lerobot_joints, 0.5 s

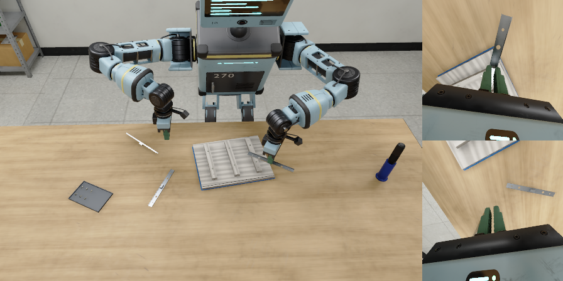R joints 146 65 -117 125 -83 81 -32, 416 -304 914, 0 0 -100, 100 -2 0, 7. L joints 127 28 -104 97 95 -78 127, 521 114 868, 0 0 -100, 86 -52 0, 7. Torso joints 373. Base. Camera 1347 -165 1871, -68 3 -73, 4 100 0
{"right_j1.pos": 146.0, "right_j2.pos": 64.9, "right_j3.pos": -117.3, "right_j4.pos": 125.1, "right_j5.pos": -83.0, "right_j6.pos": 81.3, "right_j7.pos": -31.6, "right_grip.pos": 6, "left_j1.pos": 126.7, "left_j2.pos": 27.7, "left_j3.pos": -104.2, "left_j4.pos": 96.6, "left_j5.pos": 94.7, "left_j6.pos": -78.5, "left_j7.pos": 126.8, "left_grip.pos": 6, "t1.pos": 372.7, "forward.pos": 0.0, "left.pos": 0.0, "turn_left.pos": 0.0}

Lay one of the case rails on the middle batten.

{"right_j1.pos": 146.2, "right_j2.pos": 64.9, "right_j3.pos": -117.2, "right_j4.pos": 125.1, "right_j5.pos": -82.9, "right_j6.pos": 81.4, "right_j7.pos": -31.6, "right_grip.pos": 8, "left_j1.pos": 124.9, "left_j2.pos": 16.6, "left_j3.pos": -103.3, "left_j4.pos": 101.6, "left_j5.pos": 92.4, "left_j6.pos": -77.4, "left_j7.pos": 107.2, "left_grip.pos": 0, "t1.pos": 371.2, "forward.pos": 0.0, "left.pos": -0.1, "turn_left.pos": 0.0}
